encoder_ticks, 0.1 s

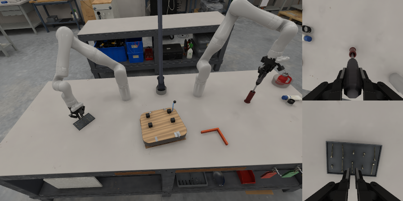R joints -79 42 -37 111 39 40 71, 301 -661 52, 0 1 -100, 80 -60 -1, 11. L joints -95 18 -30 93 9 71 47, 183 722 277, 1 0 -100, 28 -96 0, 31. Camera 1043 -77 929, -71 -2 -71, 2 100 -5
1146,2530,1623,3314,2494,2503,2859,11,963,2255,1708,3110,2149,2852,2588,31

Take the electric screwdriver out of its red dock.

1147,2530,1625,3316,2495,2500,2857,11,949,2237,1685,3040,2141,2943,2592,20
